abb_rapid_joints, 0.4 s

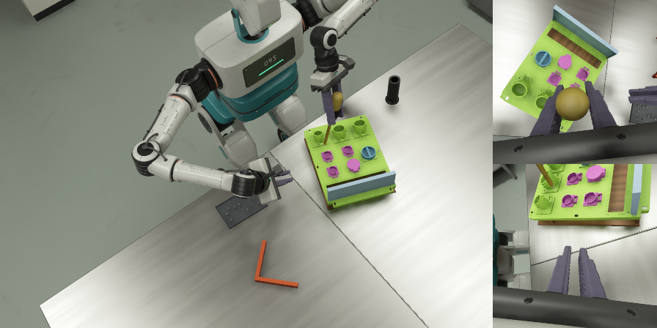R joints 104 59 -102 97 -44 75 -32, 432 -172 105, -16 63 -76, 85 -31 -44, 14. L joints 134 29 -100 113 -71 74 -79, 422 36 225, 39 -17 -91, 26 -92 28, 35. Torso joints 202. Base. Camera 1211 -631 1663, -49 21 -85, 58 80 -14
T_ROB_R: MoveAbsJ [104.0,59.4,-102.3,96.8,-44.4,74.8,-31.6], vmax, fine, tool0;
T_ROB_R: g_MoveTo 13.8;
T_ROB_L: MoveAbsJ [134.2,28.6,-99.7,112.6,-71.1,74.0,-78.5], vmax, fine, tool0;
T_ROB_L: g_MoveTo 35.1;
Set_torso [201.5];
Set_base [0.0,0.0,0.0];

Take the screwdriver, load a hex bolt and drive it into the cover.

T_ROB_R: MoveAbsJ [111.7,63.3,-109.5,100.2,-50.7,77.0,10.1], vmax, fine, tool0;
T_ROB_L: MoveAbsJ [138.0,32.2,-102.3,117.1,-69.2,82.6,-82.9], vmax, fine, tool0;
T_ROB_L: g_MoveTo 23.7;
Set_torso [200.1];
Set_base [0.0,0.1,0.0];
